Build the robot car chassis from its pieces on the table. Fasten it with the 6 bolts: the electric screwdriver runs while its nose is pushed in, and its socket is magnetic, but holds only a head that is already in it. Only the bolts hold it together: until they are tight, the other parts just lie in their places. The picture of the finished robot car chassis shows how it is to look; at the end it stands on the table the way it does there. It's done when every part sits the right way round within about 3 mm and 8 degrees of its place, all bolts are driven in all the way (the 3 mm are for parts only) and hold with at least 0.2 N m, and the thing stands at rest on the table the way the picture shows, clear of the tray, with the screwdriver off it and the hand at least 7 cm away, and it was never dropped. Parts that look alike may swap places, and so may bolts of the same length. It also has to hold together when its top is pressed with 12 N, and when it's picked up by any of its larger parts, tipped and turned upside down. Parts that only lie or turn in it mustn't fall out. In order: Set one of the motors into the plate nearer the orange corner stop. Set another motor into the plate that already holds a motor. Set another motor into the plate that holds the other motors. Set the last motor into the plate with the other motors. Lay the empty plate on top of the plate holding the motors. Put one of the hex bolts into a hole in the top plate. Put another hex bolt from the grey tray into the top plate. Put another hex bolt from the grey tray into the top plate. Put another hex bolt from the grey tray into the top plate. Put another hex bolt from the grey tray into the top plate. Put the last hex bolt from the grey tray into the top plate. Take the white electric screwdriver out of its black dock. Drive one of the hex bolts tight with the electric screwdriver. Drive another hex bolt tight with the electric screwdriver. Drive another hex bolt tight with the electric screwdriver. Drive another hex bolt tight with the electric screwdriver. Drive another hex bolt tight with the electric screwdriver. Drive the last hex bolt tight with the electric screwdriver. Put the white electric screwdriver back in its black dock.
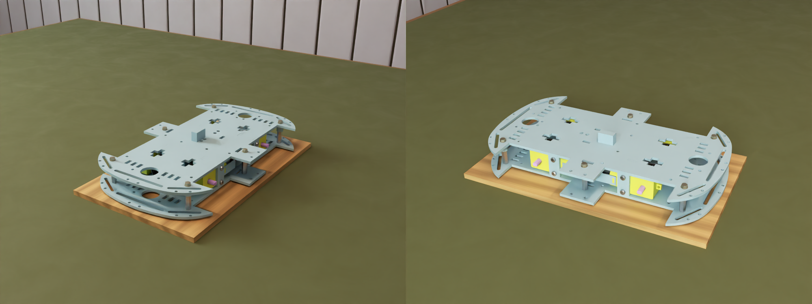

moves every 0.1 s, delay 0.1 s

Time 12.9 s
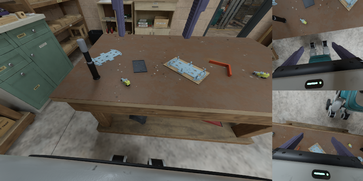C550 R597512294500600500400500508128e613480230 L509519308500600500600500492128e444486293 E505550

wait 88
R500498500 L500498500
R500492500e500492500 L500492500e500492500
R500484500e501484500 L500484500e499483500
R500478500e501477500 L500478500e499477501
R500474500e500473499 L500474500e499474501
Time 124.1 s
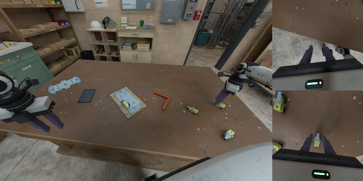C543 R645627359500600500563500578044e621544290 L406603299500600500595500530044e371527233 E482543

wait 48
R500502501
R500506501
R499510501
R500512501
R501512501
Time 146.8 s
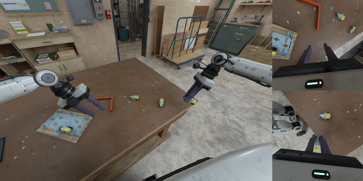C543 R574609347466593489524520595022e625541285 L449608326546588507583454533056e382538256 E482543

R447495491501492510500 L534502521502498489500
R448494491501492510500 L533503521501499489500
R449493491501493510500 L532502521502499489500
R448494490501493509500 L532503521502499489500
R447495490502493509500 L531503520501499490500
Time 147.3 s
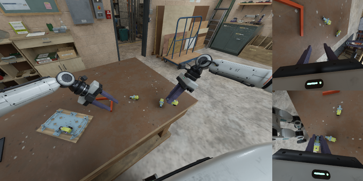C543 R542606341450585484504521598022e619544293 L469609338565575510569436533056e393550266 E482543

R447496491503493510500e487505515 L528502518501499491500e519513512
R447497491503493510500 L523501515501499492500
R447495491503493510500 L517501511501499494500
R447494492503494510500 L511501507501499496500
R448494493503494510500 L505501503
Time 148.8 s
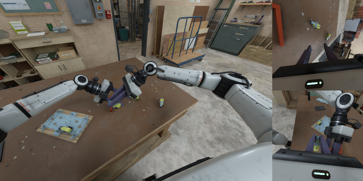C543 R463591326424561476470501595022e585554316 L483610347576564512558425533056e402556271 E482543

hold
hold
hold
hold
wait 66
R500500501498502499500 L497497500
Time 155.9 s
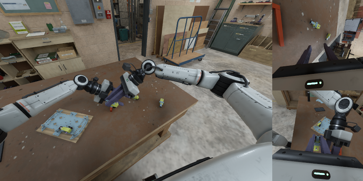C543 R462590326424560476470501595022e584553317 L483610347576564512558425533056e402556271 E482543

R501502502494507497500 L493493499
R501504503489512495500e503492501 L487488498
R501505504485517494500 L481484497
R501505505483520493500 L477481496
R502506505482522493500 L475478495e485486491
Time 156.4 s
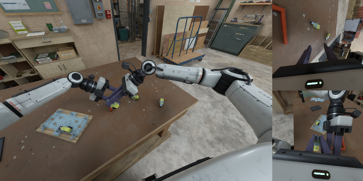C543 R462591327424562480492521597022e585549317 L476604346576564512558425533056e396552268 E482543

R502506505481522493500 L474478493
R502506505481522494500 L475480490501500501500
R502507505481523494500 L478481485502500502500
R502506506481523495500 L482482479503501503500
R503506506481523495500 L486484474505501504500
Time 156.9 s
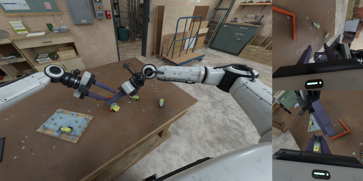C543 R463595330426566489535552578022e586545317 L463593340574565514559426531056e385546258 E482543

R502506506482524496500 L490488470505500504500e476487471
R502506505482524497500 L495492469505500504500
R502506505482522497500 L498496471505501504500
R502505505485519498500 L500498477504501504500
R501504504490514499500 L501498484502501503500
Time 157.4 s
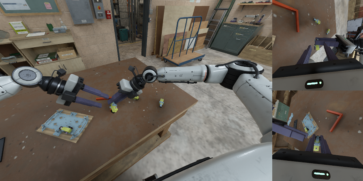C543 R464599333427568497563568538022e586543318 L459588325569569521565428524056e376542246 E482543

R501502502494508499500 L501498490
R500500501497504500500 L500500496500500500500
R500500500499501500500 L500500499
hold
hold
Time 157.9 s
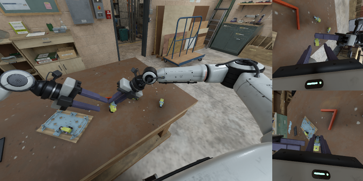C543 R465600334428569500568571521022e586542318 L459588321567571522567429522056e374541242 E482543

hold
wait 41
L502502501
L507507502
L512513504501500501500
L515517505
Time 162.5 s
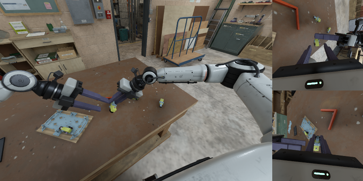C543 R465600334428569500568571521022e586542318 L461590321567571522567429522056e375542244 E482543

L516516505501500500500
L514514504
L511512503
L509509503e504500507
L507508503500500500460
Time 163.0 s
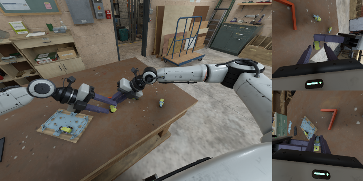C543 R465600334428569500568571521022e586542318 L469598324567571523567429521056e378545249 E482543

L504504502500500500460
L501501500500500500460
hold
L499500500500500500460
L500499500500500500490
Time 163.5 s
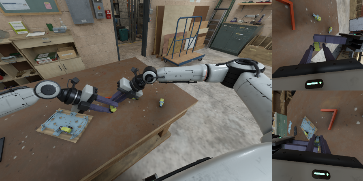C543 R465599334428569500568571521022e586542318 L470599324567571522567429521036e379545250 E482543

R500501500500500500522 L500499500501500500490
L500499500501500500490
R500501500
hold
hold
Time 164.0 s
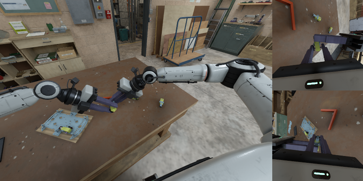C543 R465599334428569500568571521030e586542318 L470599324567571523568429521036e379545250 E482543

hold
R502497500 L497502500499500500500
R509490500 L490508501498499501500
R518485503502498499500 L480513502496496502500
R526487511507493495500 L467515502490491506500
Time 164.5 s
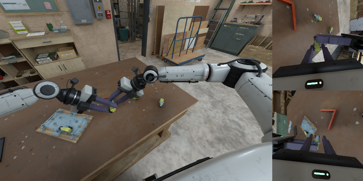C543 R467596334428569500568570522044e590540316 L467601324566572522568430523036e378545249 E482543

R529494520511488490500 L457516502484486510500
R522507527514483486500 L452515503482483512500e500482503
R515519530516480484500e479493509 L451514503483481513500
R511522532516478484500 L451511502484479514500e503483506
R511522532515477484500 L452510501485478514500
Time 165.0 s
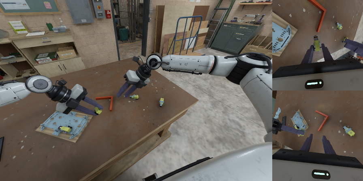C543 R479599347445583501569545557044e584537318 L442609326544588515566456561036e378537250 E482543

R512524532513477484500 L453514501486478515500
R512522533512476484500 L452512503487478515500
R512523532510475483500 L453513503489478515500
R511522530509476484500 L456514504492479515500e510493512
R509522527507478487500e462504503 L466516503494484512500
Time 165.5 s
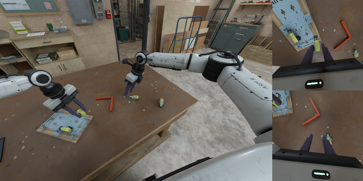C543 R485611364470595501546514588044e568538322 L418615327517598505543488590036e381534254 E482543

R508522523505482489500 L476517502497489509500
R505521515504488492500 L484518501498493506500
R503522508502493495500 L491519500499496503500
R502519506501497498500 L496517500500498502500
R501515504501499499500 L498515500500499501500
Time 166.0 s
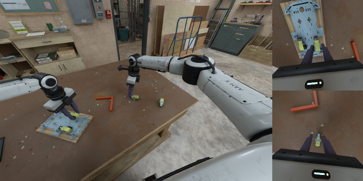C543 R489623374488599501519501598044e551543322 L405626327501600500524500597036e385535259 E482543

R501508501
R500502500501500500500 L500502500
hold
hold
hold
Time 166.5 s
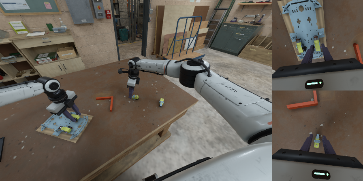C543 R489626375488599503518500598044e550544322 L405629328500600500523500597036e385537259 E482543

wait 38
L500500501
L500503501498501501500
L500504501497502502500
L500503501498501502500
L500502501498500501500
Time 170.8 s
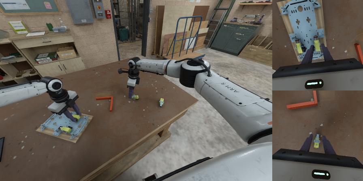C543 R489626375488599503518500598044e550544322 L405630328498600497525503597036e388537262 E482543

hold
hold
L502501499
L503501499
L503502499500500500500
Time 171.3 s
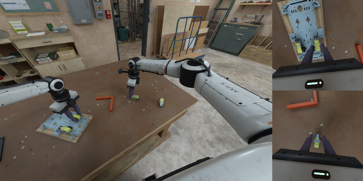C543 R489626375488599503518500598044e550544322 L406630328498600496525505597036e388538263 E482543

hold
L500501500
L499501500
L497501500
hold
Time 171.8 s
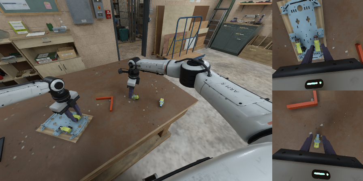C543 R489626375488599503518500598044e550544322 L405630328498600496525505597036e388538263 E482543

L499502499
L500502498
L500502497501500500500
L500502497
L499502498502500499500
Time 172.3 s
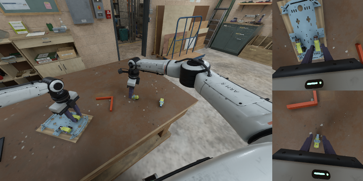C543 R489626375488599503518500598044e550544322 L406631327498600497525503597036e387538261 E482543

L498500499502500499500
L499501500501500500500
L501501501501499500500
L500501502
L499501502
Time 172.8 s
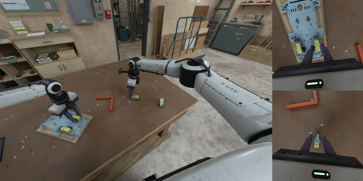C543 R489626375488599503518500598044e550544322 L405631328499600500524500597036e386538260 E482543

hold
hold
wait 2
Le498568484
hold
hold
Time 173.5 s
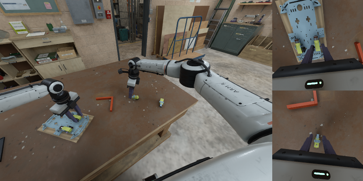C543 R489627375488599503518500598044e550544322 L407631328499600500526501597036e386551258 E482543

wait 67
L497501499
hold
hold
hold
hold
hold
hold
hold
hold
hold
hold
hold
hold
hold
hold
hold
hold
hold
hold
hold
hold
hold
hold
hold
hold
hold
hold
hold
hold
hold
hold
hold
hold
hold
hold
hold
hold
hold
hold
hold
hold
hold
hold
hold
hold
hold
hold
hold
hold
hold
hold
hold
hold
hold
hold
hold
hold
hold
hold
hold
hold
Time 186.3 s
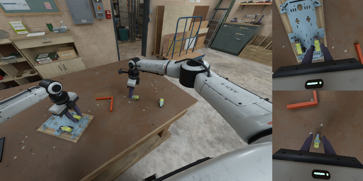C543 R489627375488599503518500598044e550544322 L406631328500600501525499597036e385555256 E482543

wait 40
R500501500
R499506500
R499511501
R499512501
R499511501500499500500
R499511501
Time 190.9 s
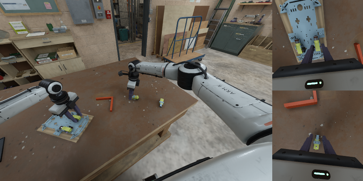C543 R489632375488599502518500598044e548547322 L406631328500600501525499597036e385555256 E482543

R499510500500500500460 L497501499499500501515
R499506500500500500460 L497501499499500501514
R500501500500500500460
hold
R500500501500500500460
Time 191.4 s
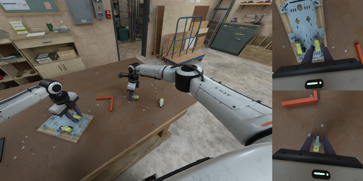C543 R489634375488599502517500598022e547548321 L405632328499600500525500597051e385555256 E482543

R500500501500500500478
R500498500 L501498501
R500490499 L500488501
R499481498500499501500 L501478500501500499506
R496473492499498504500 L507473500501502497500
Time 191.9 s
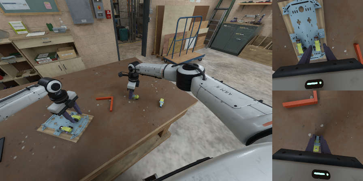C543 R488630375487599502517500599022e549546322 L405627328499600501525500597050e385554256 E482543

R493469484497496508500 L517474502501506495500
R490471475496492514500 L533482508502511490500
R487475466495489519500 L547491511503516486500
R486479461495488522500 L553495512505518484500e509506508
R487480460495488524500 L554494513507517483500
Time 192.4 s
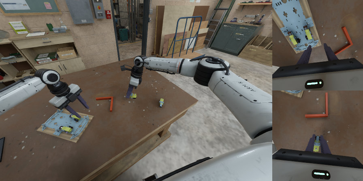C543 R482615360460592492500508600022e570544322 L425618332520598504545487588056e387554259 E482543

R487480459496488524500 L554494514508517483500
R486480459497488525500 L554494513509517484500
R486480459498489525500 L554493513510516484500
R486478460499491524500 L553492513511516484500
R482476463500493522500 L552492513512515484500e515513508
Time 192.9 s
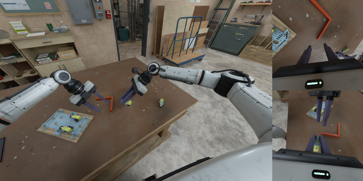C543 R475604337427565478476506597022e589554314 L455614340551585508562456565056e395561264 E482543

R479474468500494518500 L551493513513514484500
R477475477500496511500 L548494513514513485500
R477478485500498506500 L544494512513511487500
R481482491 L534495508511508490500
R487488495 L522496505508505493500
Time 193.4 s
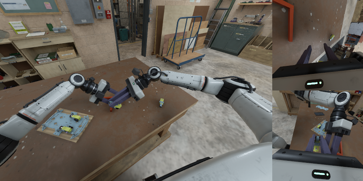C543 R463591326417549473469500595022e588557314 L480611346574567512559428537056e405569267 E482543

R494495498 L510498502504502496500
hold
L500500500
hold
R500500500
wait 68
R500501501497503498500 L497497500
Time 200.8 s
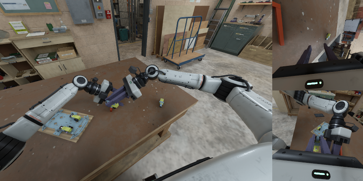C543 R462589325417549473469500595022e587557315 L483610347576564513557425533056e406570267 E482543

R500502502493508496500 L492493499
R501503504489513493500e503486502 L487488498
R501505505484517491500 L482483497
R502505506482520491500 L477479496
R502506507482521491500 L474477495
